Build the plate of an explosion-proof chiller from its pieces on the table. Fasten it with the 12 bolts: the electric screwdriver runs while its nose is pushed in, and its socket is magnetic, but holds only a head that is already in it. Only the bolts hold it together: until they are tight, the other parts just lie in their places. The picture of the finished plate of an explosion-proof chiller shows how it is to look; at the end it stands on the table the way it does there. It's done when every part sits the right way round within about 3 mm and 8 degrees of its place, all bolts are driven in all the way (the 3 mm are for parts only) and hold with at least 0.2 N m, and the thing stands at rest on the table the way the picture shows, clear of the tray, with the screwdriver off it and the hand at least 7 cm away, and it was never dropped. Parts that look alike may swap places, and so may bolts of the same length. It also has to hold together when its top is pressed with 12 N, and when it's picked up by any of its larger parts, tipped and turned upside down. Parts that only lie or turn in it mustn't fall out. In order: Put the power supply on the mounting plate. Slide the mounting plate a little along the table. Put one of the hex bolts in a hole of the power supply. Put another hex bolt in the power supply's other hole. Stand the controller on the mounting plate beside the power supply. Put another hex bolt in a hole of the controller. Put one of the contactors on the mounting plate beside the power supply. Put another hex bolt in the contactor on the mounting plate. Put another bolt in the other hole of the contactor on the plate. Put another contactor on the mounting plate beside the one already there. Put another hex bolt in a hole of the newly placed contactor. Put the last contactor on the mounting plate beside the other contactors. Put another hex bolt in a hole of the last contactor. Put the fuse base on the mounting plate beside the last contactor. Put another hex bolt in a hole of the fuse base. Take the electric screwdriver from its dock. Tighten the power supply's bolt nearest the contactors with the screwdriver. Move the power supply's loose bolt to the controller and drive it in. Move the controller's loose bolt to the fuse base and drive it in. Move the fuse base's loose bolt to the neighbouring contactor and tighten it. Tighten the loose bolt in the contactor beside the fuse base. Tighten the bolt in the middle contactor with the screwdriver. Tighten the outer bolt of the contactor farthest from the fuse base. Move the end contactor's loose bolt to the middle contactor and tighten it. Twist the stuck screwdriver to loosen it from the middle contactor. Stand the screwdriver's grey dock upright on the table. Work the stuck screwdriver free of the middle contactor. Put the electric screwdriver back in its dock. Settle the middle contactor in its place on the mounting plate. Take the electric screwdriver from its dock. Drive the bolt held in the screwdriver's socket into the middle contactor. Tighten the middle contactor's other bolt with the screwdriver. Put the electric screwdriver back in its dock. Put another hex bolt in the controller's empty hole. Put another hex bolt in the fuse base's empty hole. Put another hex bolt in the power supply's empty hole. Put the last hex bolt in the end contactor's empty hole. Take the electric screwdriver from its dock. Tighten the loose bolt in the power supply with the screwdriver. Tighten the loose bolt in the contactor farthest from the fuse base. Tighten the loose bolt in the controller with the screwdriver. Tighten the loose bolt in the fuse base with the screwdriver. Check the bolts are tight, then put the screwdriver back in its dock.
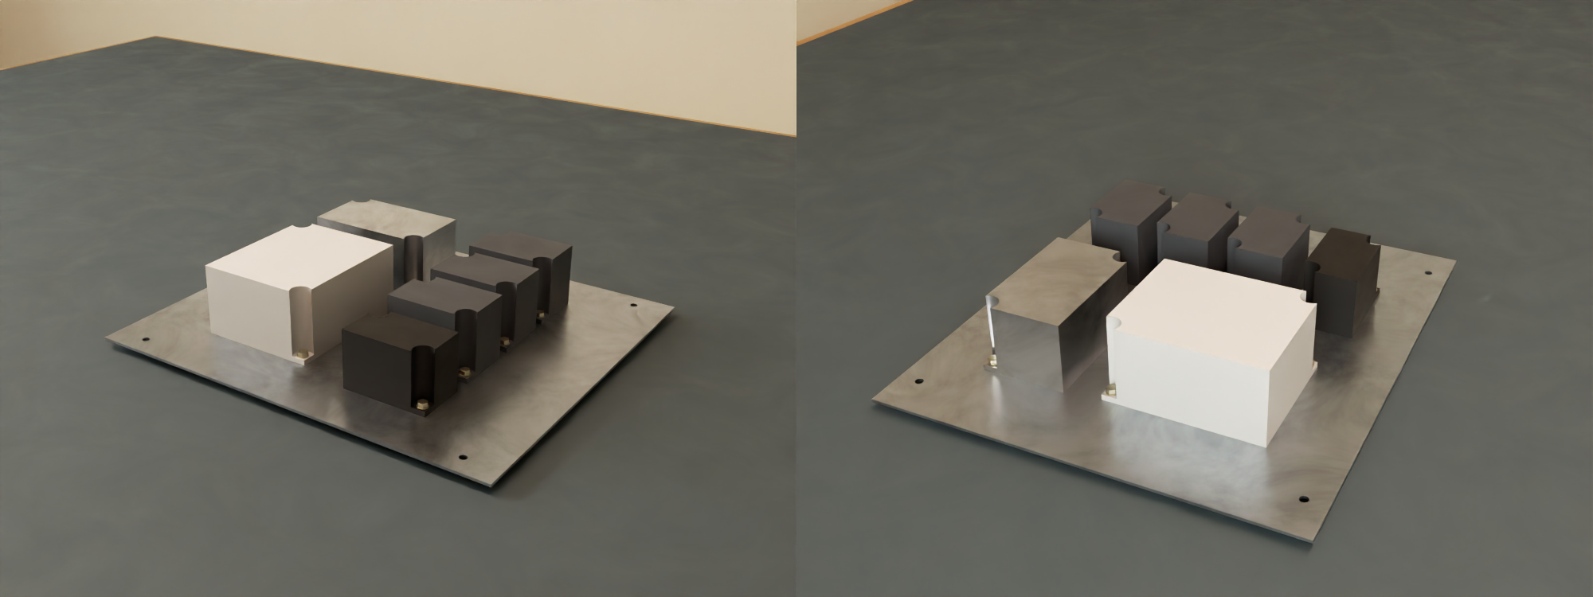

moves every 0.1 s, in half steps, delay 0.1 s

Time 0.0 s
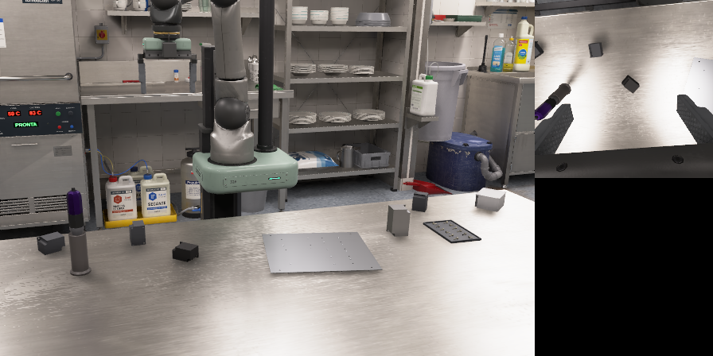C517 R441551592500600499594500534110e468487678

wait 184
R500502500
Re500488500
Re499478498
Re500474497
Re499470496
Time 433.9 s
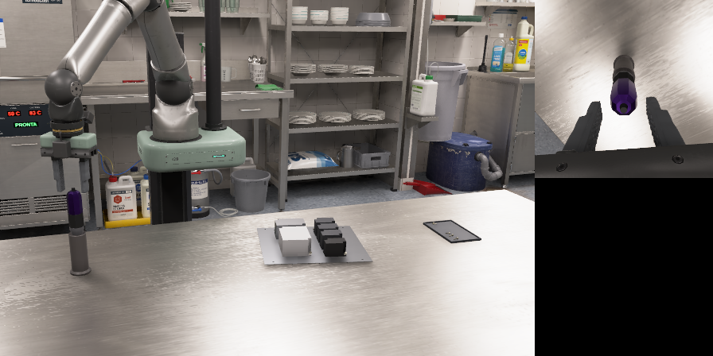C517 R393604544501600498599499488046e422492611

R499552498
R502548499
R500544500
R500534503
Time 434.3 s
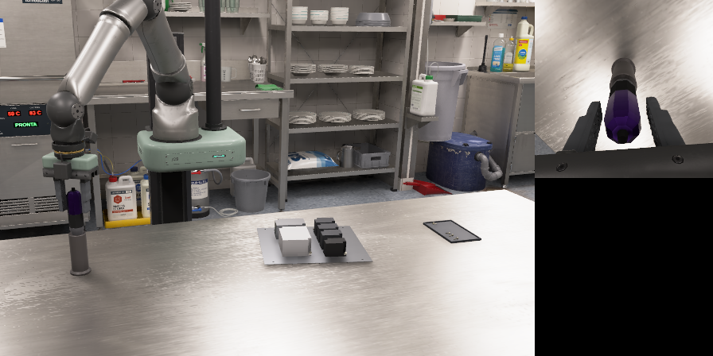C517 R393614544500600499599499485046e421496607

R498524501
R498512501
R500506500
R500502500
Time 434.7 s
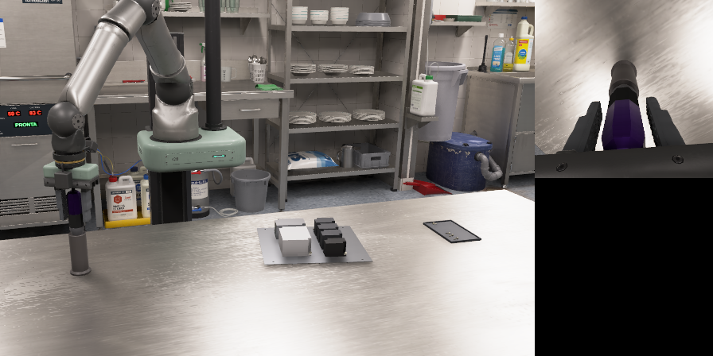C517 R392619544500600499599499485046e420499605

hold
R500500500500500500460
R500500500500500500460
R500500500500500500460
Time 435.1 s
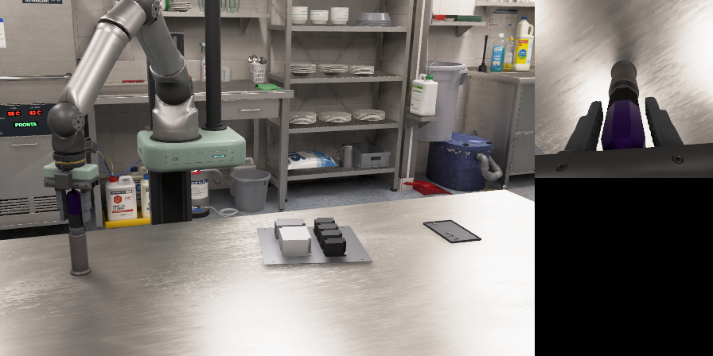C517 R392619544500600499599499485031e420499605

R500500500500500500490
R500500500500500500490
R500500500500500500490
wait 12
R500496500
R500484500
R500466500
R498442501
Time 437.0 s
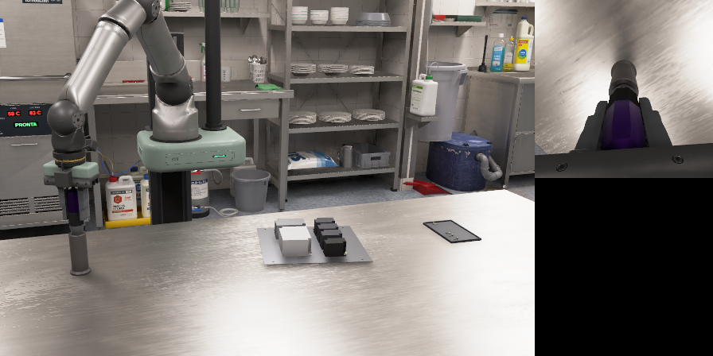C517 R393617544500600499599499485031e420499605

R498426501
R501418502
R507420502500496500500
R517428504500486500500
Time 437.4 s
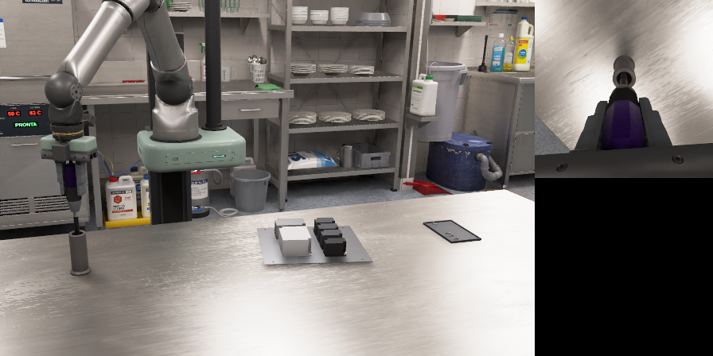C517 R393601545500600498599499486031e422491612

R531444508500474500500
R547466515500464500500
R551482517500462500500
R541490515500470500500
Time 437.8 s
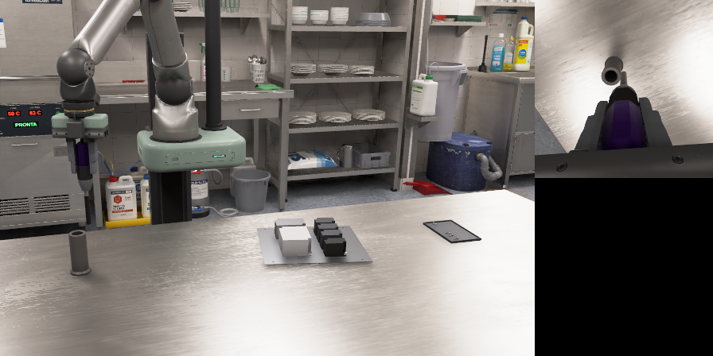C517 R401590547501600498600500508031e425484619

R528496508500480500500
R513498502
R503498500502498499500
hold
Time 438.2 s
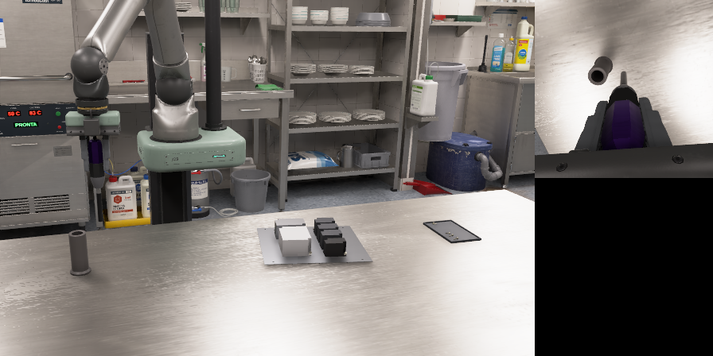C517 R406590549501600499598500520031e426482622

R500498500500500500500
hold
R498498501
hold
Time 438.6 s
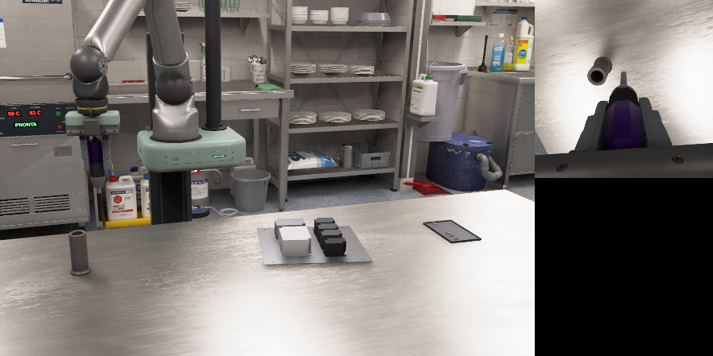C517 R406590549501600499598499520031e426482622

hold
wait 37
R507500502
R519500504500498500500
R539500512500494500500
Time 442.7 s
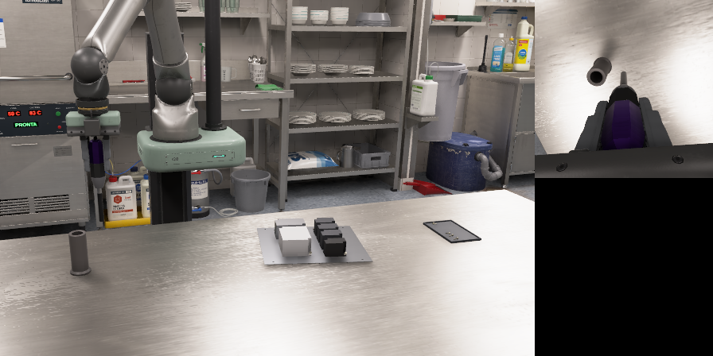C517 R407590550501600499598499520031e426482622

R560502518501490502500
R576506525503488500500
R591508528503486500500
R595508529503486500500
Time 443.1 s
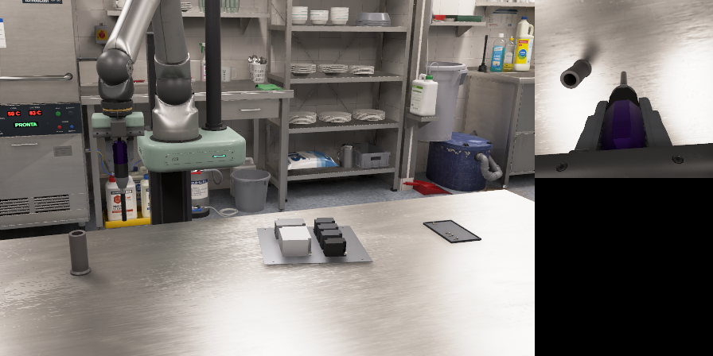C517 R424591555500600500596500530031e433479626

R595510529503486500500
R594510531503484500500
R594510531503484500500
R595510532503486500500
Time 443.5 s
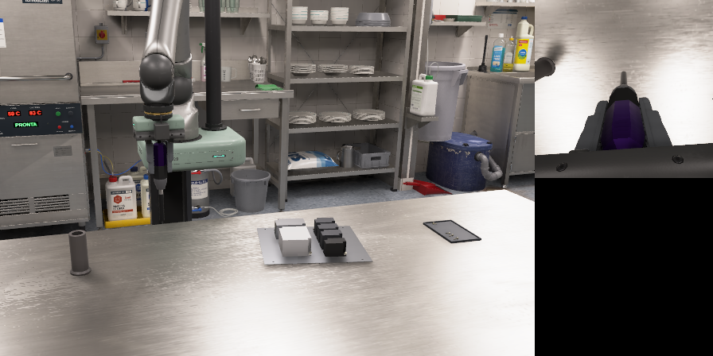C517 R443594561500600502592499539031e438478629

R595510532503486500500
R598508532503486500500
R597506531501486502500e543504511
R595504529501484502500
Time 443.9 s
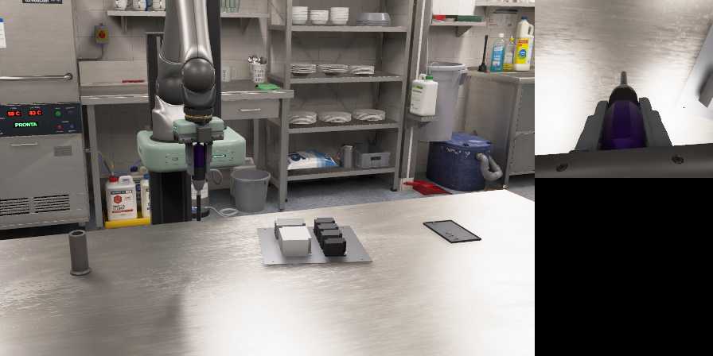C517 R465596568499600504587499549031e446478631

R597504531503484500500
R594506531503486500500
R597510531501486502500
R597508531501486502500
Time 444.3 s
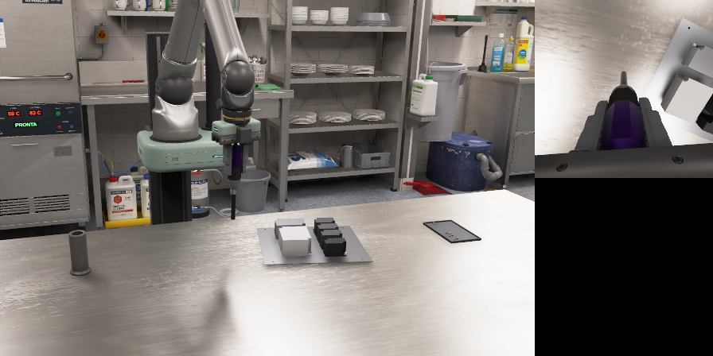C517 R486598575497600505581499559031e455480633

R597506531503484500500
R595506529503484500500
R594508528501486502500
R595508529501486502500
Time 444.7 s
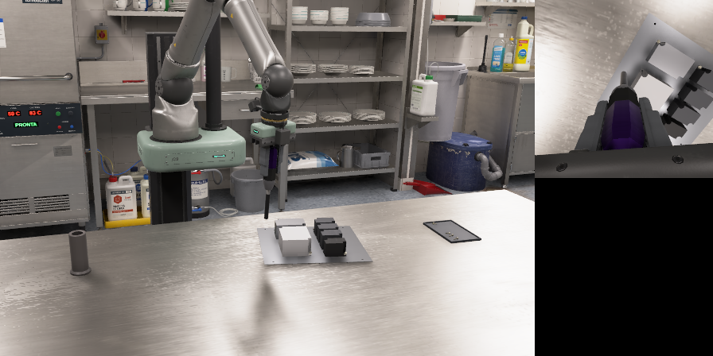C517 R508600582496600506573499568031e465484633

R595508532501484502500
R590508529500486500500
R580506527502488499500
R565502521503490500500
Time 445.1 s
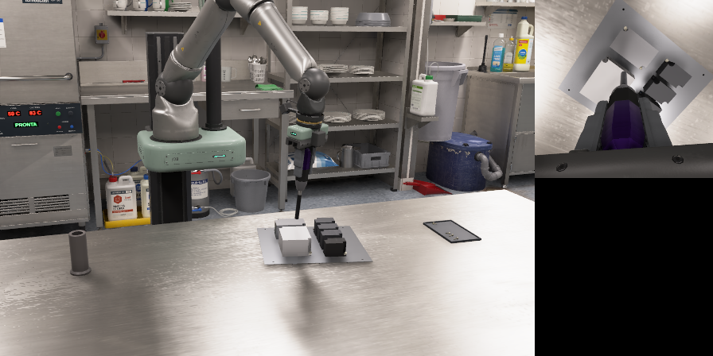C517 R528602589494600506565499576031e476490633

R544502515501494502500
R525502508500496500500
hold
hold
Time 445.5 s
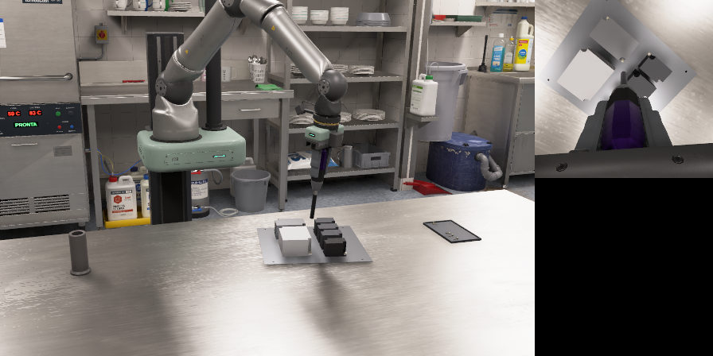C517 R537603591493600507562499579031e481494633

hold
hold
R500498500
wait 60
R494500502
R488502508
R483512511
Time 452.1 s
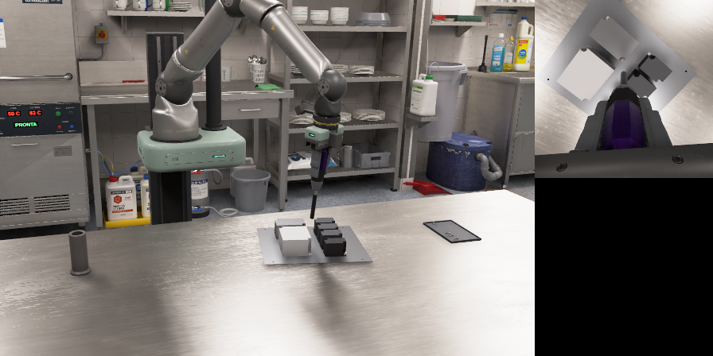C517 R536603592493600507562499579031e481494633

R483526511
R488538508
R492546506
R494540505
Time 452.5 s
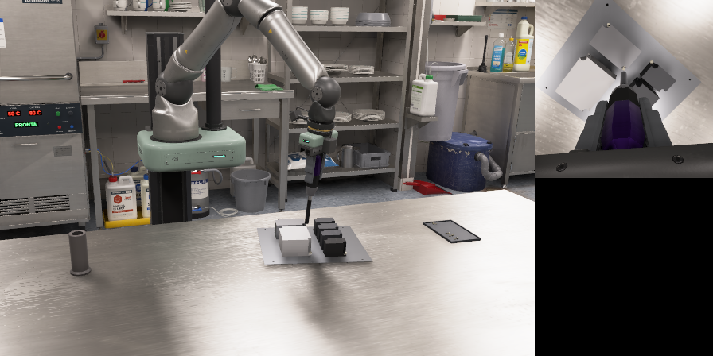C517 R533610594493600507562499579031e482495632

R495530504
R498518501
R500508500500496500500
R502502499500490500500
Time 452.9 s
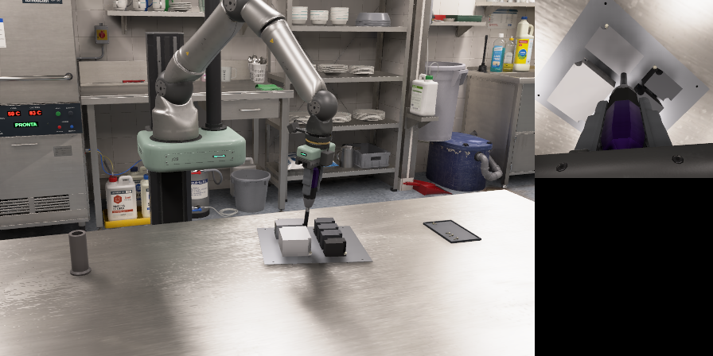C517 R532616595493600507562499579031e483497631

R502502499502484499500
R504500499503478497500
R503498497503470497500
R503500497503448495500
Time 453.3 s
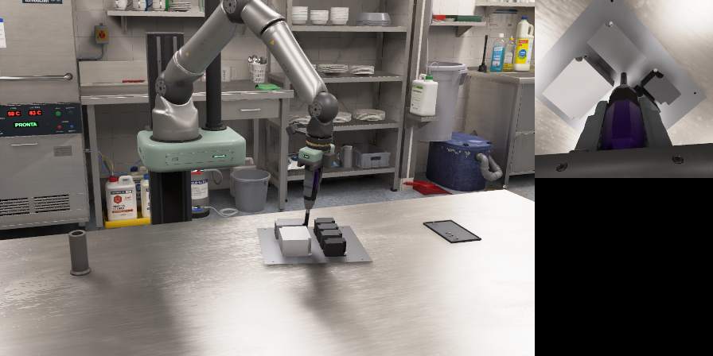C517 R533617595493599508552497585031e483498630

R503500497505428490500
R502498496507414489500
R502498496507408489500
R502498496507406489500e482504479
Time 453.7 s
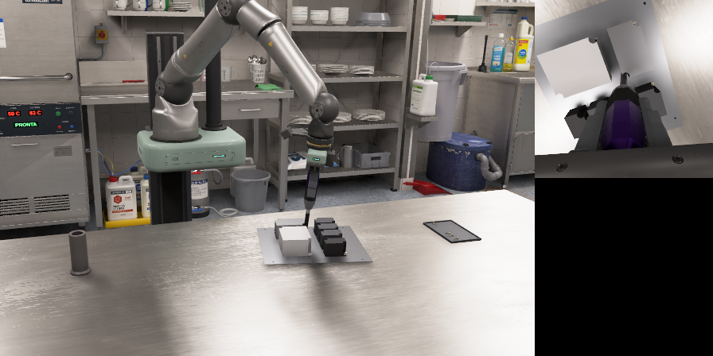C517 R532617595493599509503491600031e479499625

R502498496507406489500
R503498497507408489500
R500498497507412489500
R502498499505418490500
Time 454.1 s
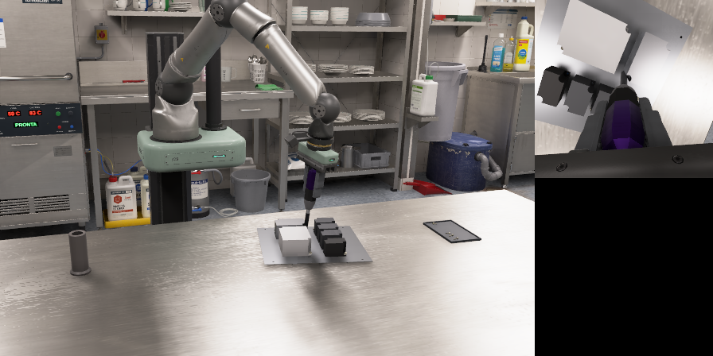C517 R530616595491599511436486575031e475501619

R500498500505424490500
R498498501504428492500
R498500501504434492500
R498500501503450495500
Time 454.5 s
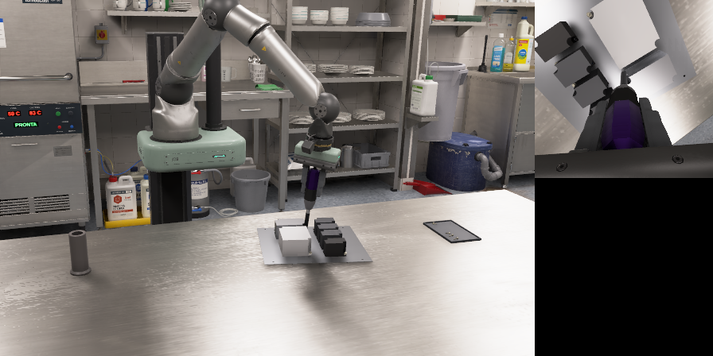C517 R529616595490599511404488524031e471502615

R500500500502468496500
R500500500500484497500
hold
hold
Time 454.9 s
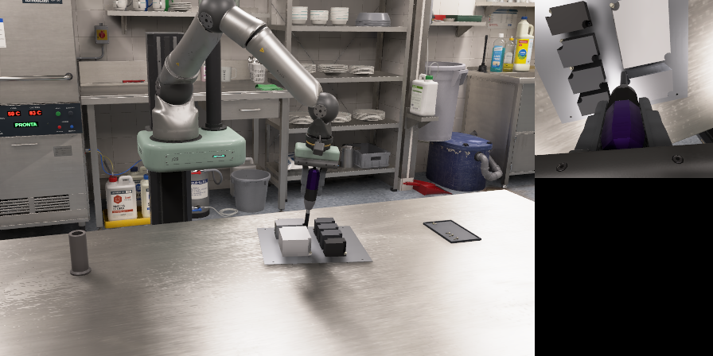C517 R528616595490599511400491497031e469503612

hold
hold
hold
hold
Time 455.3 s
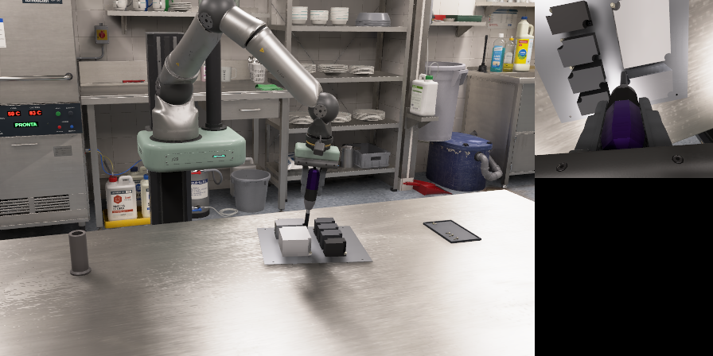C517 R528616595490599511401490497031e469503612

R500500500
R498500501
R497500503499500498500
R496500501497500497500
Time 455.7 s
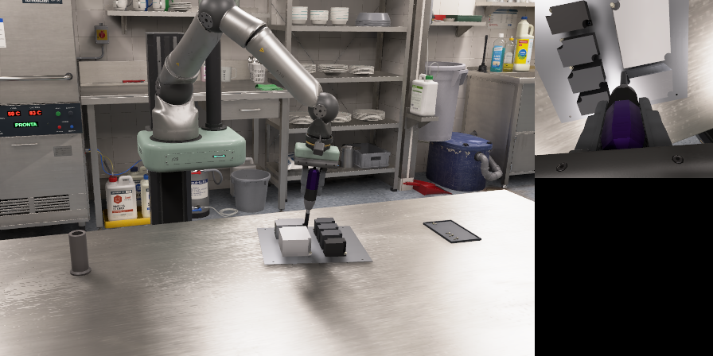C517 R528616595490599511400491497031e469503613

R497502503
R497504503
R498506501
R498506501
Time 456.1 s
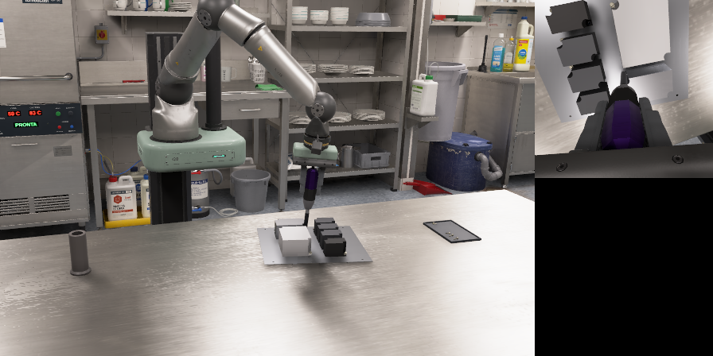C517 R528617595492599509400492497031e468502613

R498506501
R498508501
R498508501498508501500
R498508501498516501500
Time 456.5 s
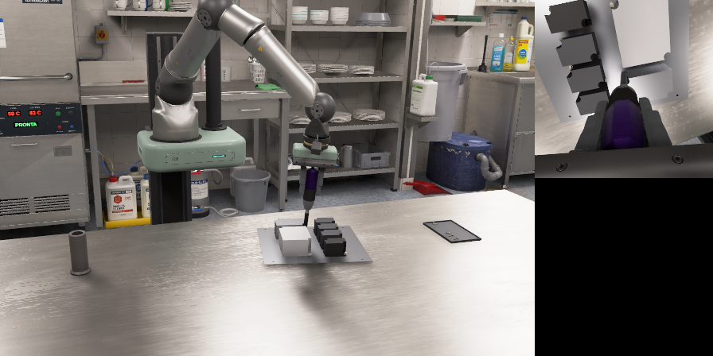C517 R527617595492599509400492497031e468502613

R498506501500526503500
R500506500498536504500
R500508500495540504500
R500508500495540504500
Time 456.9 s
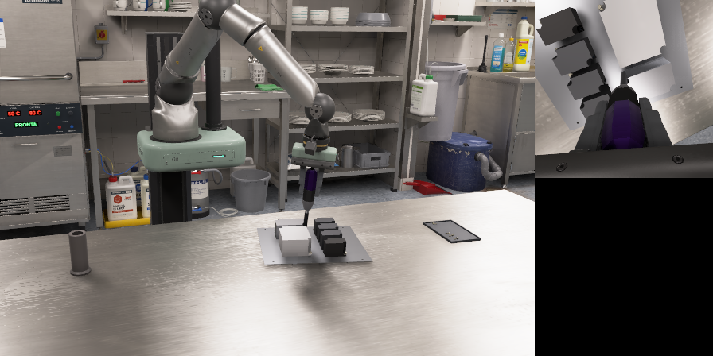C517 R528617596492599510402491516031e469501614

R499506498497538503500
R499506498497538503500
R500508500495540504500
R500508500495540504500
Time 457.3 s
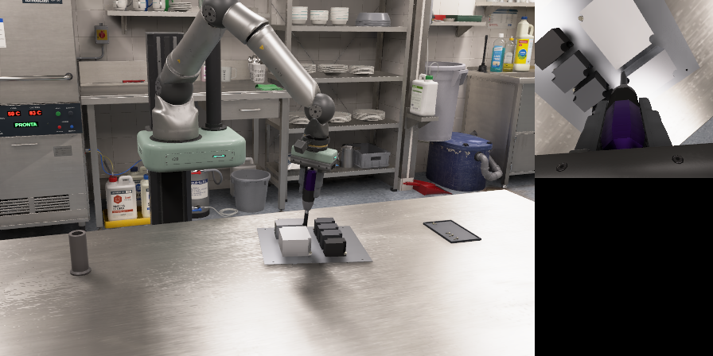C517 R528617596493599510411490545031e471500617

R500506500495540504500
R500506500497540503500
R500508500497540503500
R500508500497538503500
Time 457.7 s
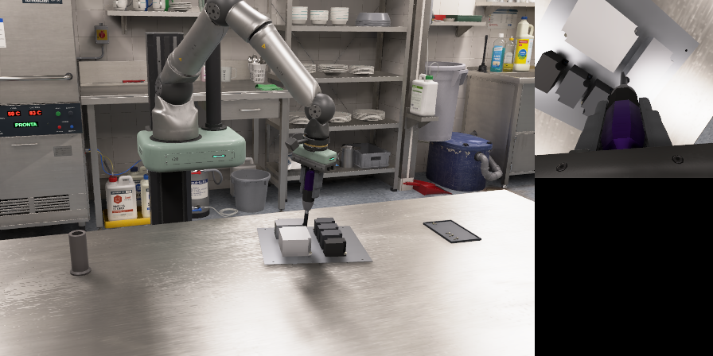C517 R529618597494599509429489570031e473499619

R500506500495538504500
R500506500495540504500
R498508501497540503500
R498508501497540503500
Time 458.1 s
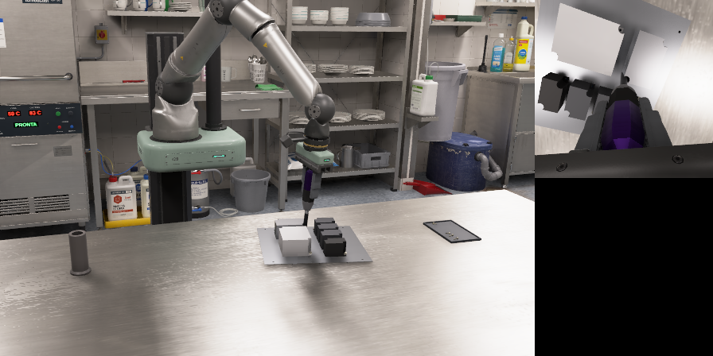C517 R530618597494599509453490588031e476498622

R500508500495540504500
R500508500495538504500
R499506498497540503500
R499506498497540503500
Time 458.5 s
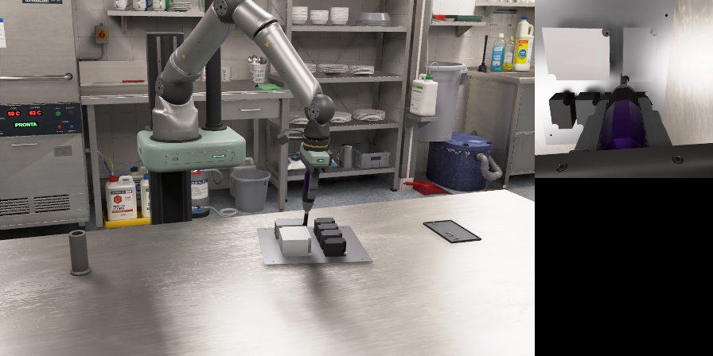C517 R530618597495600508481492598031e478498624

R499508498497540503500
R500508500495540504500
R500508500495540504500
R500508500495538504500
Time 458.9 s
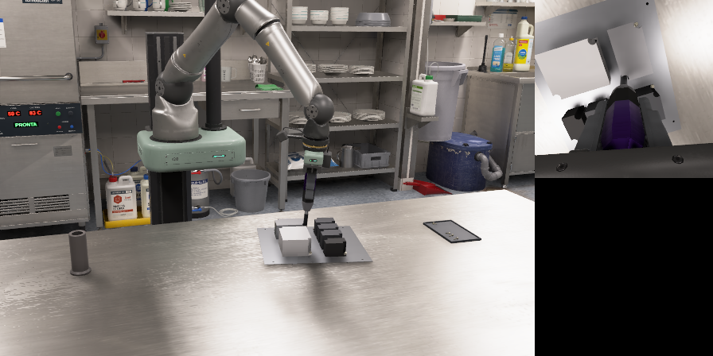C517 R531618596495600507512493599031e480497627

R497508500497538503500
R497508500497540503500
R498508501495540504500
R498508501497538505500
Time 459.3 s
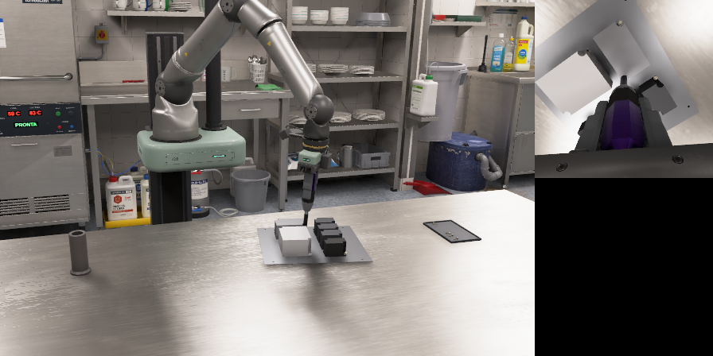C517 R531619596496600506544496590031e482497630

R499508498498530504500
R497508500498522501500
R497508500498512501500
hold
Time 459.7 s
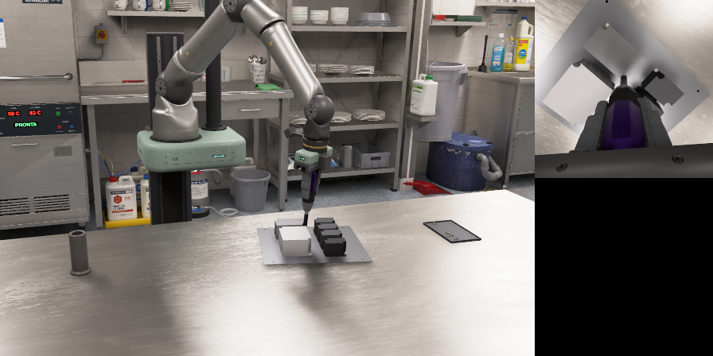C517 R531619595495600506561498580031e483497631

hold
hold
hold
hold
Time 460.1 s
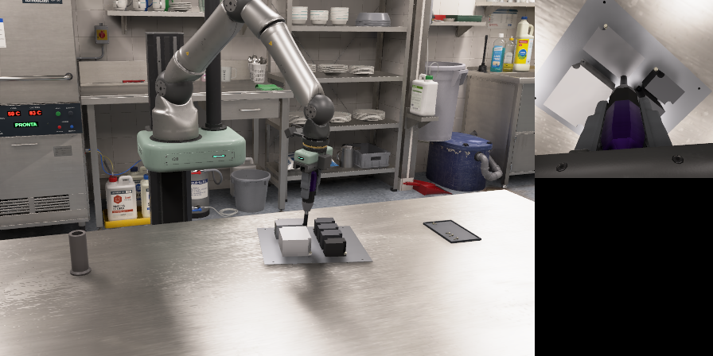C517 R531619595495600506562498579031e483497631

hold
hold
hold
hold
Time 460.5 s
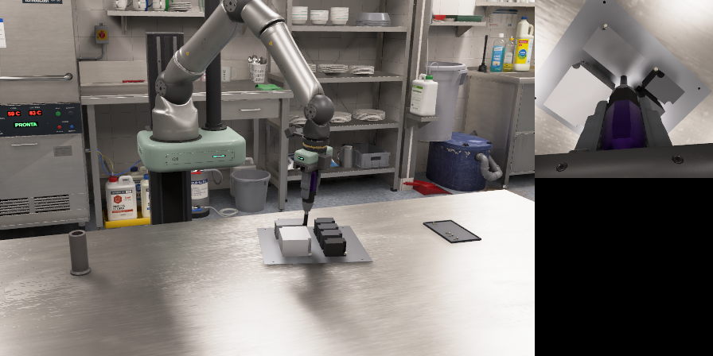C517 R531619595495600506562498579031e483497631

hold
hold
hold
hold
